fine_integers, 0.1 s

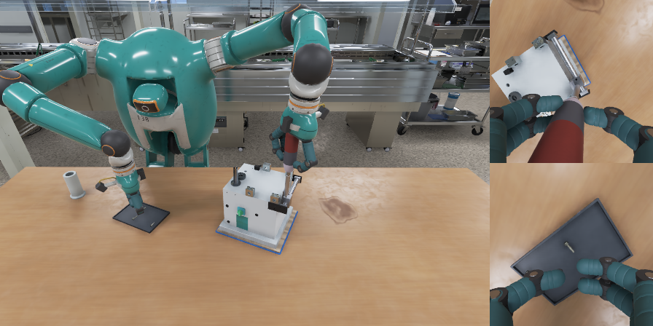R 425 -8 39, -7 2 -100, -85 -52 5, 12, tips 0 -15 129, 12 14 130, -12 14 130. L 516 429 262, -12 -6 -99, 83 54 -13, 21, tips 0 20 129, 12 -17 130, -12 -21 130. Base. Camera 1057 323 607, -84 0 -54, 0 100 0
42526,-774,3914,27255,-15272,-1085,1183,0,-1507,12920,1152,1364,13033,-1151,1408,13043,51579,42887,26226,-14601,-26831,1661,2101,0,1951,12867,1152,-1668,13033,-1152,-2053,12952,0,0,0

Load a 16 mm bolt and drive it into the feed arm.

42515,-776,3906,27252,-15271,-1086,1219,0,-1521,12926,1151,1402,13030,-1151,1442,13043,51659,42832,26226,-14591,-26805,1670,610,0,851,12323,1151,-582,12522,-1151,-956,12263,1,18,0
